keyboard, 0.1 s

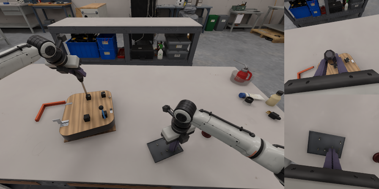R 143 575 281, 0 100 0, 92 0 40, 2. L -334 360 585, 2 79 61, 100 1 -4, 31. Base. Camera 591, 0 65 76, 100 0 0

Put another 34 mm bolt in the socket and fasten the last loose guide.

R> d1 r6 x2 L> x10
